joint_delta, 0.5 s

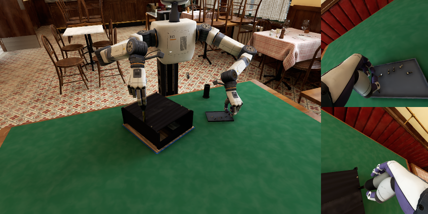R joints 84 55 -67 87 61 -84 45, 645 -372 1010, -5 2 -100, 95 -29 -5, 43, tips 15 15 124, 24 73 126, 6 73 125, -10 41 63, -22 39 58. L joints 65 39 -82 97 38 -61 73, 613 128 780, 1 -15 -99, -100 -5 0, 1, tips 18 -35 106, 18 -59 108, 6 -43 74, -10 -40 66, -21 -39 60. Torso joints 626. Base. Camera 1361 -492 1441, -80 22 -55, 29 96 -4

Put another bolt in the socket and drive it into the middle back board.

R498502500500501501499498t500502500i500501500m500500500r500499503l501499501 L500499500499500500500499t500500500i500500500m500500500r500500500l500500500
